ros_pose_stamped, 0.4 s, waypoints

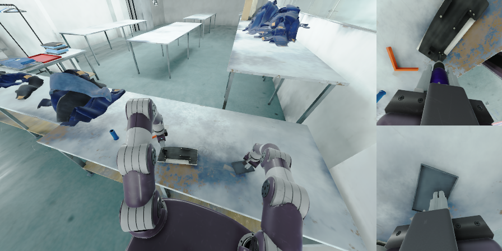R 567 -256 37, 0 0 -100, -52 -85 0, 2. L 468 359 195, 1 0 -100, -79 -62 0, 37. Base. Camera 22 25 906, 67 22 -71, 31 -95 0
right_pose: {position: {x: 0.5666, y: -0.2556, z: 0.0368}, orientation: {x: 0.962, y: -0.271, z: 0.000, w: 0.000}}
right_gripper: {position: 0.0018}
left_pose: {position: {x: 0.4676, y: 0.3591, z: 0.1946}, orientation: {x: -0.899, y: 0.438, z: -0.003, w: 0.000}}
left_gripper: {position: 0.0368}
base: {forward: 0.0000, left: 0.0000, turn_left: 0.000}

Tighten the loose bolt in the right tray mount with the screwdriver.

right_pose: {position: {x: 0.5666, y: -0.2551, z: 0.0370}, orientation: {x: 0.961, y: -0.275, z: -0.002, w: 0.002}}
right_gripper: {position: 0.0000}
left_pose: {position: {x: 0.4682, y: 0.3591, z: 0.1899}, orientation: {x: -0.899, y: 0.438, z: -0.005, w: 0.000}}
left_gripper: {position: 0.0000}
base: {forward: 0.0000, left: -0.0005, turn_left: 0.000}
